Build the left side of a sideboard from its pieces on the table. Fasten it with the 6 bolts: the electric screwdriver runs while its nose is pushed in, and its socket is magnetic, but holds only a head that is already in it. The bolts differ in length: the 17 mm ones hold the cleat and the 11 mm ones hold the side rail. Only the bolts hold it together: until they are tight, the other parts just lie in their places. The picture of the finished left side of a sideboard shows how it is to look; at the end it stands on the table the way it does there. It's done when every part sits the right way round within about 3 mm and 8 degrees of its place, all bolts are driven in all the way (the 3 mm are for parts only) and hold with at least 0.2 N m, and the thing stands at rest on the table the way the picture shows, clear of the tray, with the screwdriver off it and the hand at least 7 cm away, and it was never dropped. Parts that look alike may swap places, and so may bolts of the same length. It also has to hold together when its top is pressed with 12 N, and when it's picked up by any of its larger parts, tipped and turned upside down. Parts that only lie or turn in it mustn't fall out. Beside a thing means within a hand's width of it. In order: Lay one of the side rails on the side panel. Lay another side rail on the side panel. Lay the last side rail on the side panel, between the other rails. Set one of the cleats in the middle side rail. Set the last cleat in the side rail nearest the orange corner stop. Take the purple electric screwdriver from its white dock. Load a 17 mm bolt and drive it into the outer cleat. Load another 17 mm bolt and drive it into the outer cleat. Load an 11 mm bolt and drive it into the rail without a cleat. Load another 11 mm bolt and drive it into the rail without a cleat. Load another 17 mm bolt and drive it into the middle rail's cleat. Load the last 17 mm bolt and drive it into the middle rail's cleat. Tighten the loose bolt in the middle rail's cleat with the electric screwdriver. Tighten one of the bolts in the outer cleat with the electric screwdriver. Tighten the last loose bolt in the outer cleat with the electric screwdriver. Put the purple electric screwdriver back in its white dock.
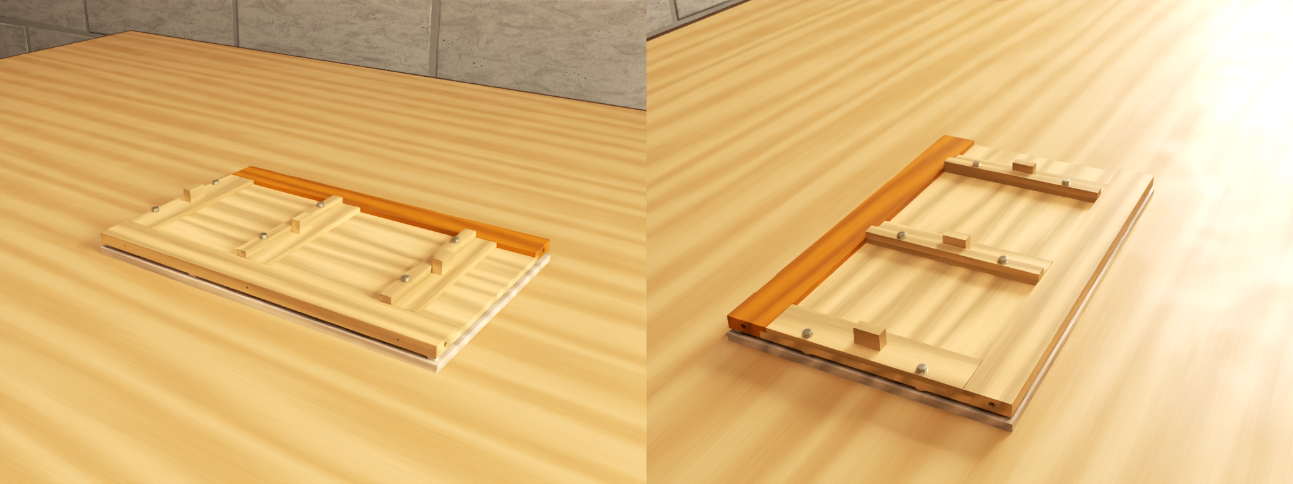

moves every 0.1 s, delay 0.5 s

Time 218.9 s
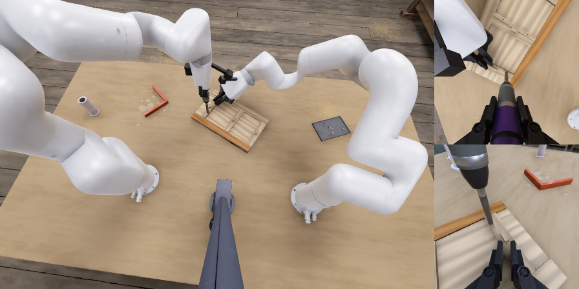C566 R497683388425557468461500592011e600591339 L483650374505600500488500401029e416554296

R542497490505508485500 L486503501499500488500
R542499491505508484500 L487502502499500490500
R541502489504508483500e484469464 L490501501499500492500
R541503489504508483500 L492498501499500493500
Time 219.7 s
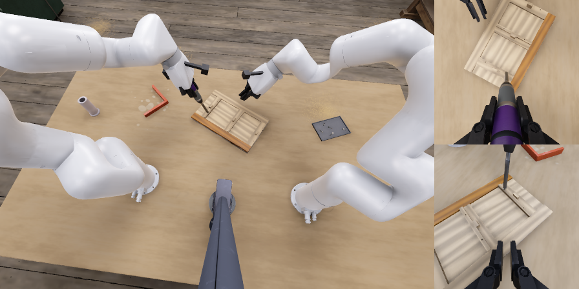C566 R532674385443581487477500597011e602567315 L471652375537593496488501401029e403556290

R541503488501509482500 L515471501
R540502487501509482500 L525470503500500499500
R541503487500509482500 L534475503499500497500
R542503487499509482500 L537481503499500495500
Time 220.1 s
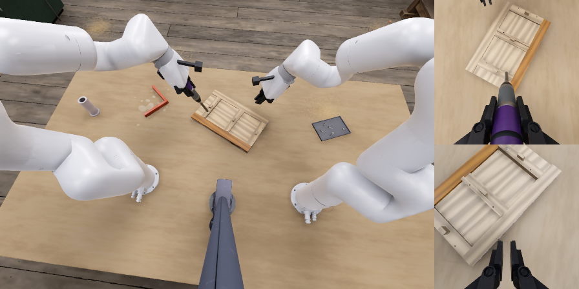C566 R547676381460591495488500599011e592558301 L470649375542591495488500401029e401557288

R541502488499508483500 L539484504499500494500
R543501488499509483500 L541484504500500493500
R543502487498509484500 L542486504500500493500
R545503487498509487500e500499495 L542485504500500493500
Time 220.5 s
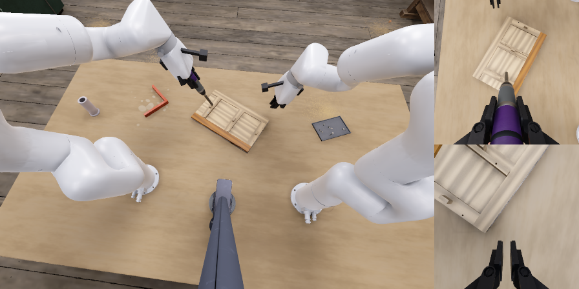C566 R564677375483599500501500600011e584555291 L479638376544590495488500401029e402557289

R549503485498510492500 L543486504499500494500
R552503484499511497500 L541487504499500494500
R551503484500511499500 L539487504499500494500
R552503483500512500500 L540485504500500493500
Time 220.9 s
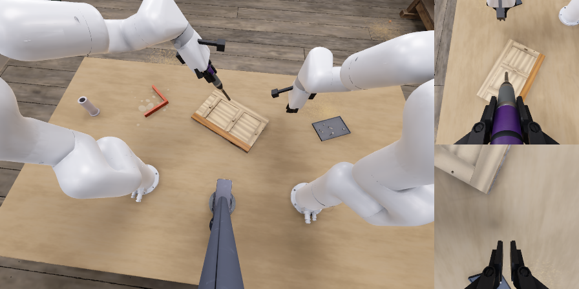C566 R584678370509600498515500599011e580555286 L498631378552585494488500401029e407555294

R549504482500511500500 L540486503500500493500
R549504483500510499500 L541487502500500493500
R542506485499507500500 L540487503499500494500
R534507490500504500500 L540486504499499494500
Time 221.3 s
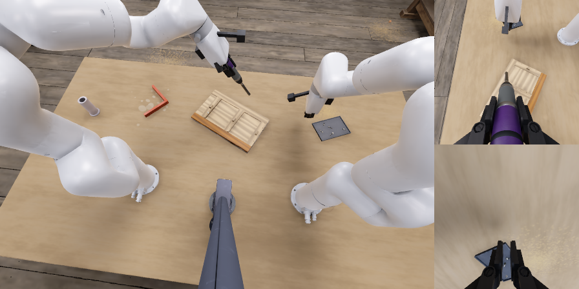C566 R603679364513599496529500596011e581554285 L513626379558581492488499401029e416554300

R525508493 L543486503500500494500
R513509496500501499500 L543488503500500495500
R507508498 L543490504500500496500
R501506500 L540493503
